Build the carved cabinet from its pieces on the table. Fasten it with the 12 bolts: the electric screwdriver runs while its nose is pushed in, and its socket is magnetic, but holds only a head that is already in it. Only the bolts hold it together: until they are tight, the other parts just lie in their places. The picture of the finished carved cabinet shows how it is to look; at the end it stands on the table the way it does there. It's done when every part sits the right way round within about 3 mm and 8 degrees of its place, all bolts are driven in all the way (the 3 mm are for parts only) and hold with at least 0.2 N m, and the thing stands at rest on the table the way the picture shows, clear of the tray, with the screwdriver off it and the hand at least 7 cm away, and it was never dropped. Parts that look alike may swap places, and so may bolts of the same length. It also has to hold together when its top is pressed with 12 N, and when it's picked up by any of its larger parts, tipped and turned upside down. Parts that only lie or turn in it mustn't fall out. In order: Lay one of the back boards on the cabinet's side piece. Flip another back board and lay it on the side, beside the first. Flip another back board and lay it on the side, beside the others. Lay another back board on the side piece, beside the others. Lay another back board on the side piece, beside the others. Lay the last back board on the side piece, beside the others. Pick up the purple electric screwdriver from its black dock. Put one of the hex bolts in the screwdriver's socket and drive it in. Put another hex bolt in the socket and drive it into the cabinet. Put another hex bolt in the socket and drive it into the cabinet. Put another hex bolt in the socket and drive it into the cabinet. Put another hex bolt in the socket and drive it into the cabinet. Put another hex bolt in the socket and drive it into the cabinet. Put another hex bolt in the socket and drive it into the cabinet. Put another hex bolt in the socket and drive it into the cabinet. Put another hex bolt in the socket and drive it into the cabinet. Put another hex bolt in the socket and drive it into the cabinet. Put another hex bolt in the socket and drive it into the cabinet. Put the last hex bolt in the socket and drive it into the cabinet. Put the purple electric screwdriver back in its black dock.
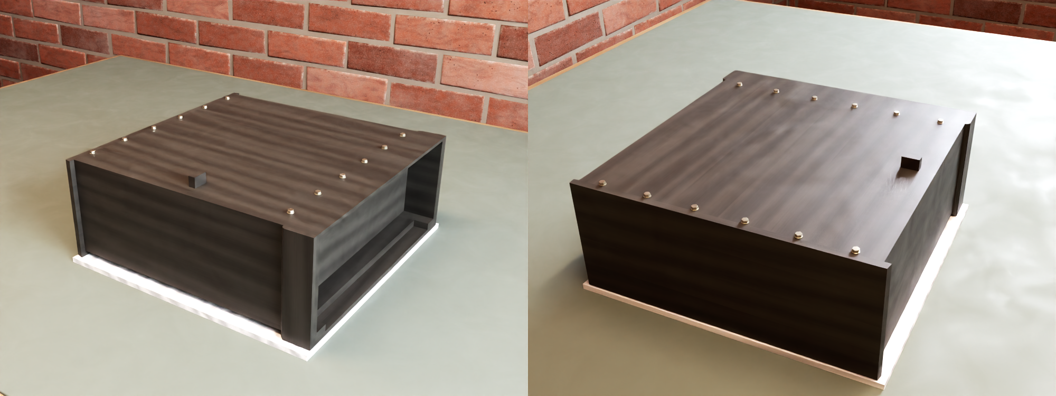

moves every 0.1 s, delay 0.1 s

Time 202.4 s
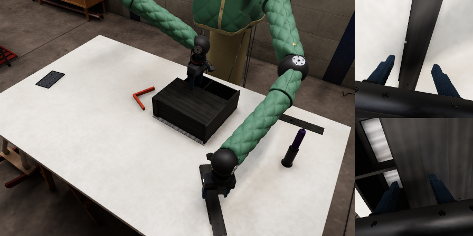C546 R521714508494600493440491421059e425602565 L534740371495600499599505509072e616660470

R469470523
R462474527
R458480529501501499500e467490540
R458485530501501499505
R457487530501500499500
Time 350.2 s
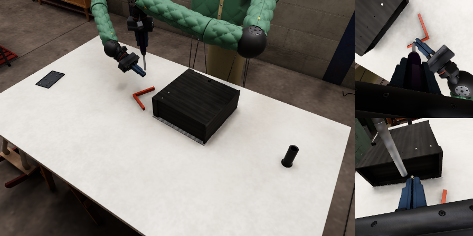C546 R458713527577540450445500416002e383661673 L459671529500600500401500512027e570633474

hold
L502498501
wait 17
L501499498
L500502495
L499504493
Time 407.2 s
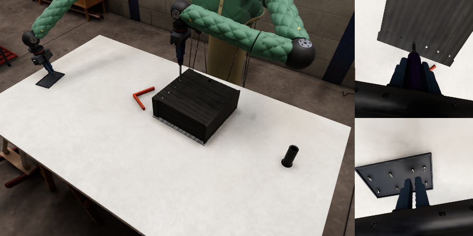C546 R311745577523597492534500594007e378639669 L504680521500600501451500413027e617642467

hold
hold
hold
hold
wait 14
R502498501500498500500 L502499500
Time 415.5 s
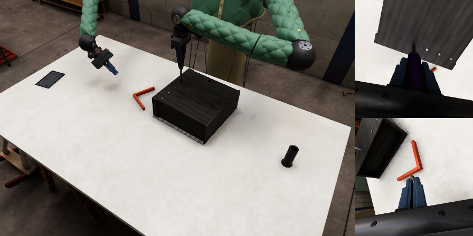C546 R421720540568560458427551455002e380649684 L504685520500600500451500413027e618645468

R548486483475486504500 L501504500
R548487482475486505500
R546488483475487505500 L501504500
R542489484477489505500
R537491487481491504500 L501505500
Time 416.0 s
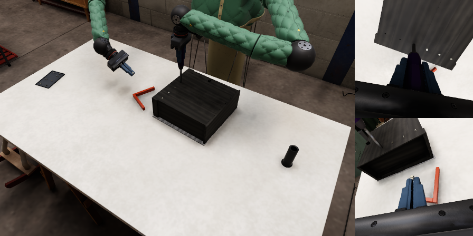C546 R444714531574547452439517422002e382658679 L504686520500600500451500413027e617645468

R532492490486494503500e504515484
R527494493491496502500
R518496495 L502505499
R509498498
R504498500500500500500
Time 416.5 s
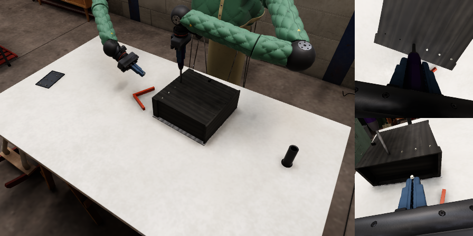C546 R457712526576541450445500416002e383664674 L504686520500600501451500413027e617645468

L501505500
hold
hold
hold
hold
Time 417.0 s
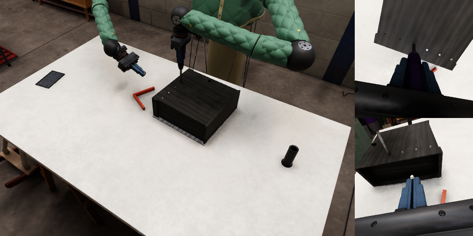C546 R457712526577541450446500416002e383664673 L504686520500600500451500413027e617645468

hold
hold
hold
hold
hold
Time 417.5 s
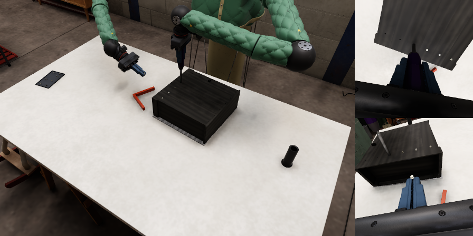C546 R457712526577541450446500416002e383664673 L504686520500600501451501413027e617645468

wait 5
L501502500
L502497500
L501490500
L499484500
L494478500
L483475502
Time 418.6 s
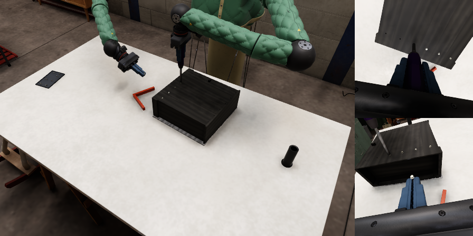C546 R457712526577541450446500416002e383664673 L504683520500600500451500413027e617644468

L471474504
L460474506e455488500
L455478505
L454482504
L455485503
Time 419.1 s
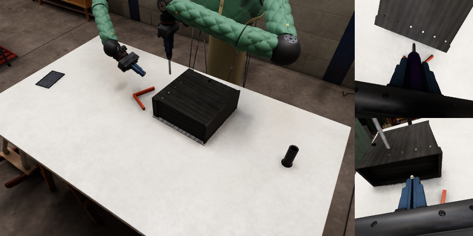C546 R457712526577541450446500416002e383663674 L488671522500600500451500413027e599637468

L455487503
L455490504e457479508
L457494503e461473508
Re501506496 L464499501
L477508501e478502506
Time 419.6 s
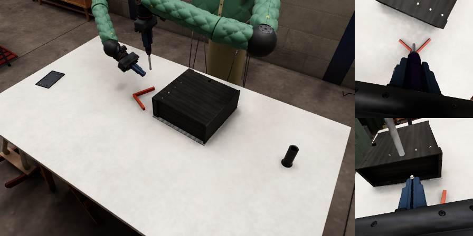C546 R457711526577541450446500416002e384662673 L464666523500600500451500413027e577628471

L488510501
L496504499
hold
hold
hold
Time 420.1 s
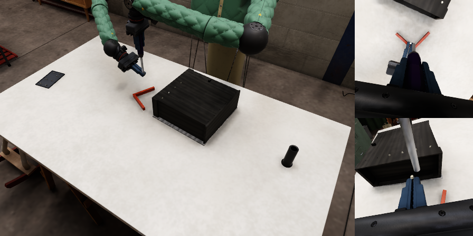C546 R457712526577541450446500416002e383664673 L456670523500600500451500413027e571629473

hold
L501498501
hold
hold
hold
hold
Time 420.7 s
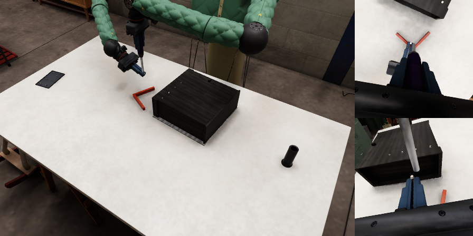C546 R457712526577541450445500416002e383664673 L456670524500600500451500413027e571629473

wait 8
L503499503
L504501507
L504503508
L503503506
R501498500 L502502503
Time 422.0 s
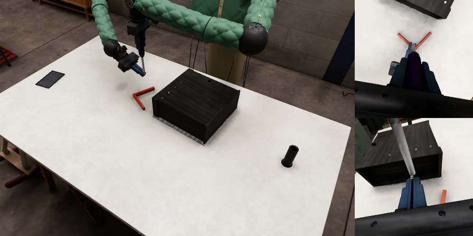C546 R457712526577541450446500416002e383664673 L457672526500600500451500413027e571630473

hold
L501500501
L502501501
hold
hold
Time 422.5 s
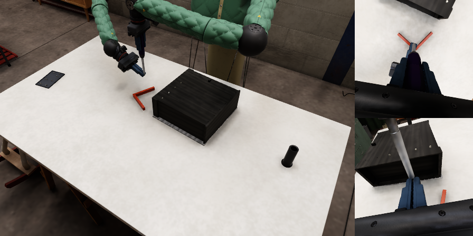C546 R457712526577541450446500416002e383664673 L457673526500600500451500413027e571631473

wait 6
L502497500
L503497500
L502498500
L502499500500506501500
L501498501500515501500
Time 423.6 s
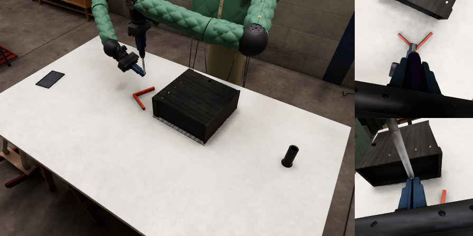C546 R457712526577541450446500416002e383664673 L458673526500600500451500413027e571631473

L501498501500523500500
L501498501500528500500
L501499500500529500500e498499501
L502498500501529500500
L502498500500529500500
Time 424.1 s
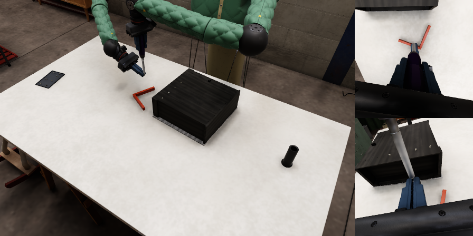C546 R457712526577541450445500416002e383664673 L457673526500600500419500442027e571630473

L502500501500529501500
L501498501500529500500
L501497501500530500500
L501498501500528500500
L502497501501526500500e498499500
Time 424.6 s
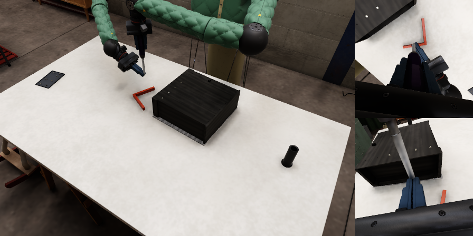C546 R457712526577541450446500416001e384663673 L457673526500600500400500490027e571630473

L502497500501519500500
L502497500500510501500
hold
L501498501500500500500
L501498501
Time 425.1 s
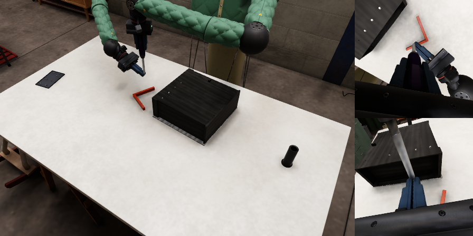C546 R457712526577541450445500416001e383664673 L457673526500600501401500513027e572629473

hold
hold
hold
hold
hold
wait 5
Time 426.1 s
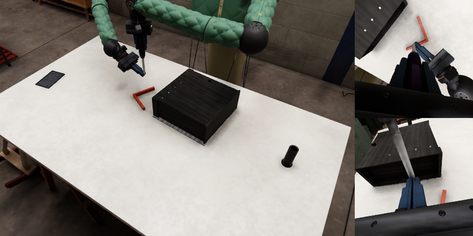C546 R457712526577541450446500416001e383664673 L457673526500600500401500512027e571629473

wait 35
R502499500500500500514
R502499500500500500508
hold
hold
hold
hold
hold
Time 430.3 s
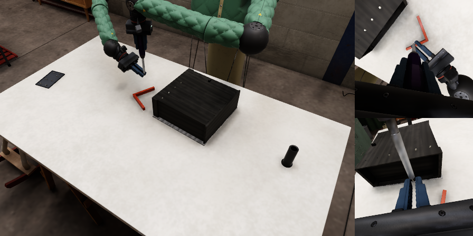C546 R457712526577541450446500416008e383664673 L457673526500600501401500512027e571629473

R497500504 L503492500
R489501509 L504485501
R479502513 L514484502
R471503514e501497512 L530490505
R463503512502501500500 L546497506
R457503510505502499500 L554502507
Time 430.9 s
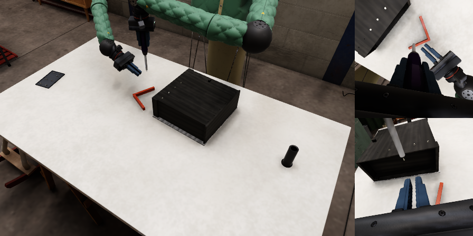C546 R449713531577541450445500416008e384663679 L463669527500600500401500512027e576627471

R455505510512506497500 L556506507
R456506510520510495500 L554506506
R456506511525513494500 L554507506
R460505511525513494500 L553508505e544506496
R461504512525514495500 L551509505
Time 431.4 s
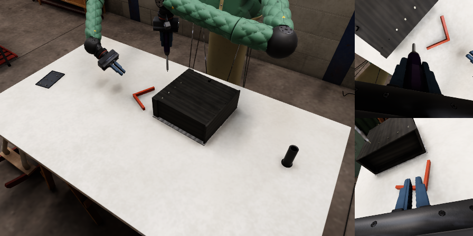C546 R426716536573548452436524427008e382656685 L490672530499600500401499512027e598630467

R461504511525515495500 L547510505
R460506511525517495500 L538512506
R460506510525517495500 L526511504
R458506511525518496500 L515508503
R459505510524518496500
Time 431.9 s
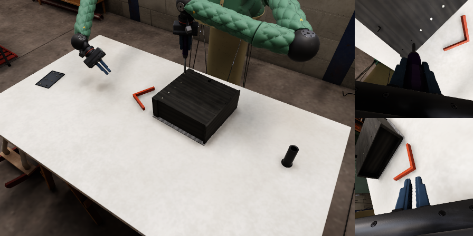C546 R406720542567561457425557465008e381648686 L510678532500600501401500512027e617633466

R459505512524519497500
R461505513523519497500e496490490
R461504512522520497500
R462504511521521498500
R462505510521521498500 L502497500
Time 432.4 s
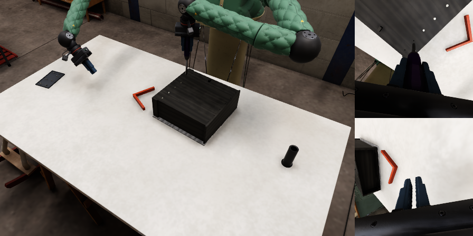C546 R387723547559572463426567511008e379642685 L511679532500600501401500512027e618634466

R460506510521522498500
R459506509520523499500
R460505508519523500500
R460505510519523500500
R460505511518524500500e498496478
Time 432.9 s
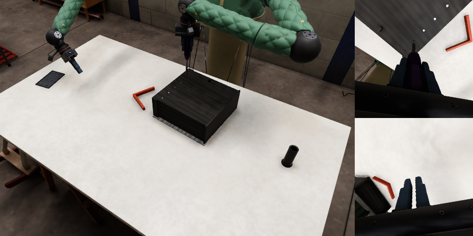C546 R364727552548583470446554564008e378639682 L511679532500600501401500512027e618634466

R459504511518525500500
R460504510517525501500
R462505510516525502500
R461505510516525502500
R461506511515525502500
